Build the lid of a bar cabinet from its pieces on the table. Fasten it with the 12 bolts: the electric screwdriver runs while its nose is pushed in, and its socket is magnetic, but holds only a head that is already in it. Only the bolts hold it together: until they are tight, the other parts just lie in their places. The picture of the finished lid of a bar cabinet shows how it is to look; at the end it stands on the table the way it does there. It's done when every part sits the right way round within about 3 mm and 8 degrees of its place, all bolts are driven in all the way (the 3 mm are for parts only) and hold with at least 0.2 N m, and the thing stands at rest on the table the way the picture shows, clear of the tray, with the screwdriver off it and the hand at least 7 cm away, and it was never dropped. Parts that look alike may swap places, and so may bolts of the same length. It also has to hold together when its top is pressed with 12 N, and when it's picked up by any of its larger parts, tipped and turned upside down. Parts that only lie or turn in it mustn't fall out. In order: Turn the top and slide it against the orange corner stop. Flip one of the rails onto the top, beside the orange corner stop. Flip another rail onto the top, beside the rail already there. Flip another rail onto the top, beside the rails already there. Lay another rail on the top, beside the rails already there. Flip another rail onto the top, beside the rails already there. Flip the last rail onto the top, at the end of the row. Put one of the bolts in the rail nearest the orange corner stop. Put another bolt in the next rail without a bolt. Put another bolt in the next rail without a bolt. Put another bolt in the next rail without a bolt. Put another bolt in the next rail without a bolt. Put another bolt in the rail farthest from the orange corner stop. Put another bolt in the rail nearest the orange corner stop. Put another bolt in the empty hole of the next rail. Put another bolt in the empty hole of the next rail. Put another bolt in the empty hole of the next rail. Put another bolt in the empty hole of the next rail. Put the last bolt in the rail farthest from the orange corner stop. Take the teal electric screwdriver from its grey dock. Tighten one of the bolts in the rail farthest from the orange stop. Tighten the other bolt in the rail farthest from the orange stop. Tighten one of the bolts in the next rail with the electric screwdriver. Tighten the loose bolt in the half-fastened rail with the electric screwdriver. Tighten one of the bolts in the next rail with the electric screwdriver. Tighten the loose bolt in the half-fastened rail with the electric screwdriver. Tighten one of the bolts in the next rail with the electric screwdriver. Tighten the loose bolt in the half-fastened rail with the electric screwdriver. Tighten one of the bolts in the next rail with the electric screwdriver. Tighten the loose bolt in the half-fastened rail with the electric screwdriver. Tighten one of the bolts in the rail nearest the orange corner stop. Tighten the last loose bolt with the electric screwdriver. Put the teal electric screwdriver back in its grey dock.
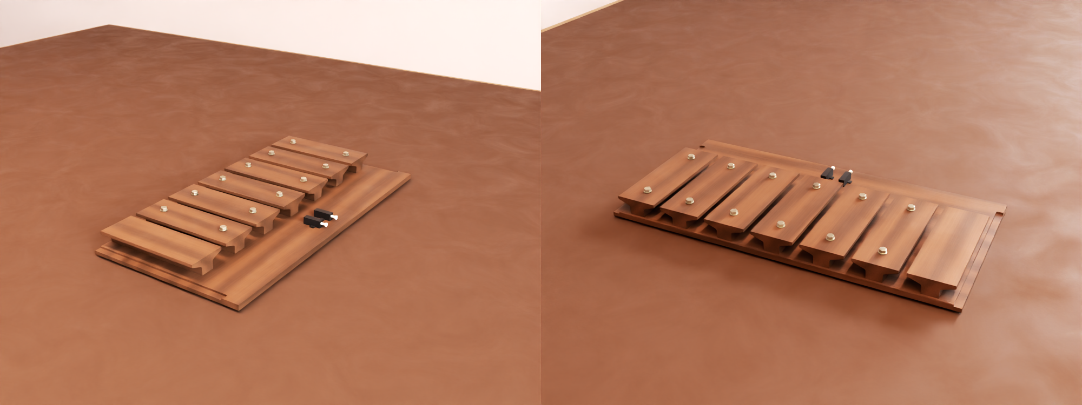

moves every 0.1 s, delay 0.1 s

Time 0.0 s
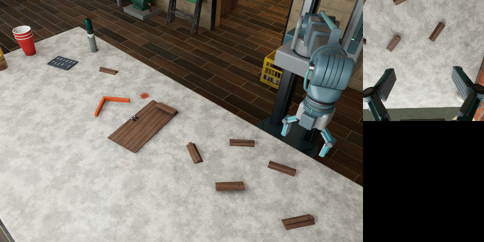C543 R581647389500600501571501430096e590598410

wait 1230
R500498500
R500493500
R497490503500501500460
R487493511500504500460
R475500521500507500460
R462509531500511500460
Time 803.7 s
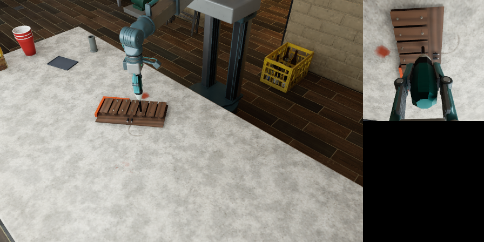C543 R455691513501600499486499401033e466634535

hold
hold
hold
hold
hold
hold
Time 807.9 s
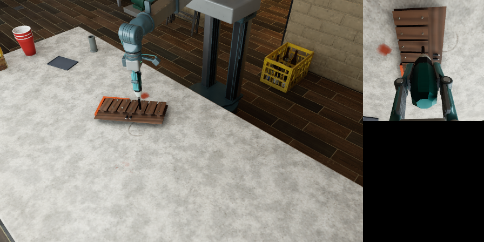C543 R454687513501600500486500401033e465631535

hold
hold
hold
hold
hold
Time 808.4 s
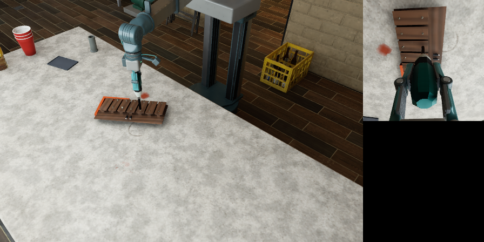C543 R454687513501600500486500401033e465631535

hold
hold
hold
hold
hold
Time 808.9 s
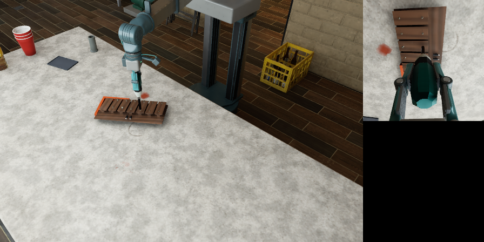C543 R454687513501600500486500401033e465631535

hold
hold
hold
hold
hold
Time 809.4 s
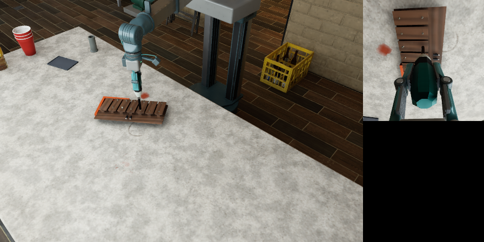C543 R454687513501600500486500401033e465631535

hold
hold
hold
hold
hold
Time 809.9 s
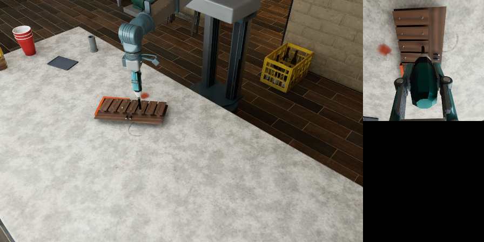C543 R454687513501600500486500401033e465631535

hold
hold
hold
hold
hold
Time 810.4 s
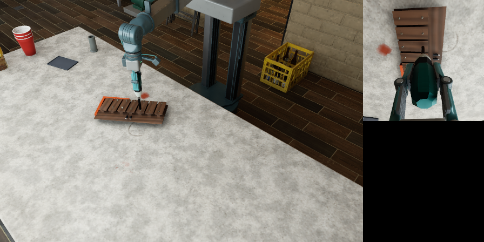C543 R454687513501600500486500401033e465631535

hold
hold
hold
hold
hold
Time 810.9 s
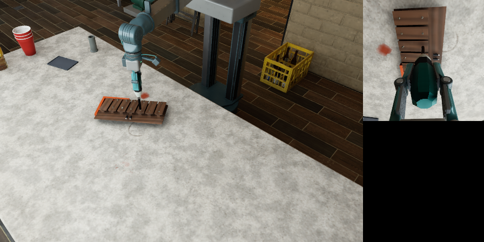C543 R454687513501600500486500401033e465631535

hold
hold
hold
hold
hold
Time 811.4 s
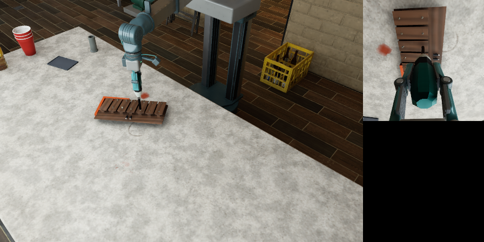C543 R454687513501600500486500401033e465631535

hold
hold
hold
hold
hold
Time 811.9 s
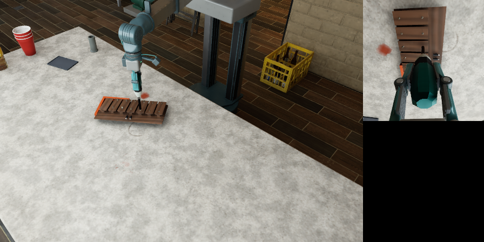C543 R454687513501600500486500401033e465631535

hold
hold
hold
hold
hold
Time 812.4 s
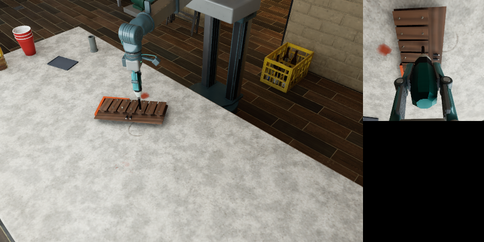C543 R454687513501600500486500401033e465631535

hold
hold
hold
hold
hold
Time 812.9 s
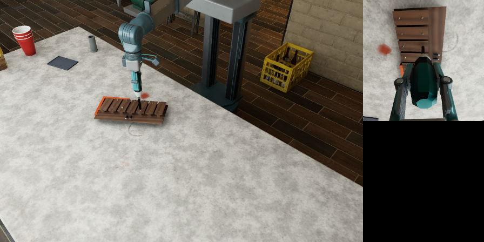C543 R454687513501600500486500401033e465631535

hold
hold
hold
hold
hold
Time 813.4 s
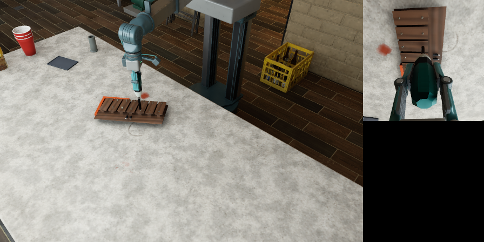C543 R454687513501600500486500401033e465631535

hold
hold
hold
hold
hold
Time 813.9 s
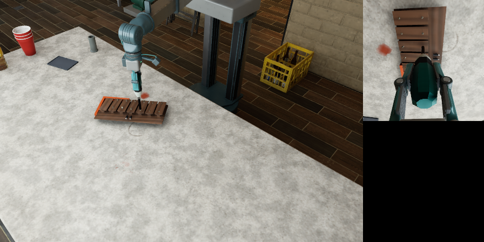C543 R454687513501600500486500401033e465631535

hold
hold
hold
hold
hold
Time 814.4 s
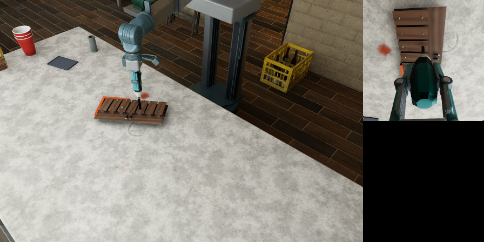C543 R454687513501600500486500401033e465631535

hold
hold
hold
hold
hold
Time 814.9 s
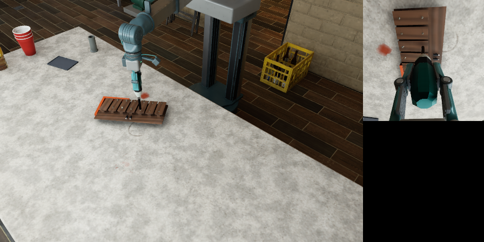C543 R454687513501600500486500401033e465631535

hold
hold
hold
hold
hold
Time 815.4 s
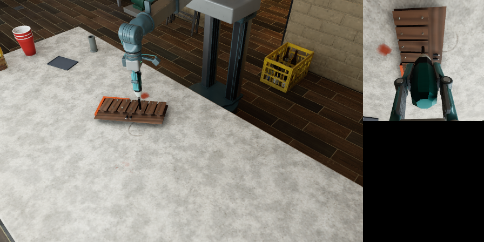C543 R454687513501600500486500401033e465631535

hold
hold
hold
hold
hold
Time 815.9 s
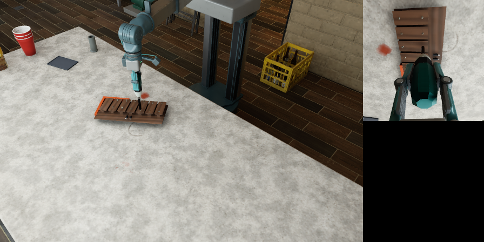C543 R454687513501600500486500401033e465631535

hold
hold
hold
hold
hold
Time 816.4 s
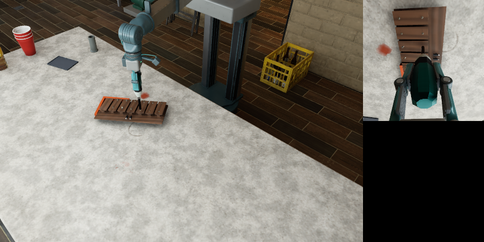C543 R454687513501600500486500401033e465631535

hold
hold
hold
hold
hold
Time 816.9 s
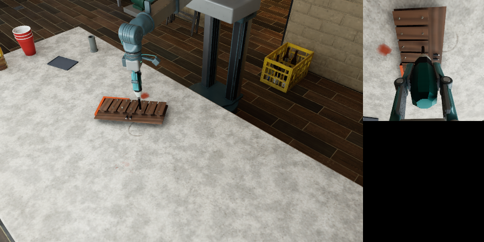C543 R454687513501600500486500401033e465631535

hold
hold
hold
hold
hold
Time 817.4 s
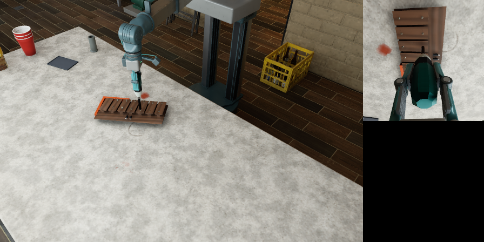C543 R454687513501600500486500401033e465631535

hold
hold
hold
hold
hold
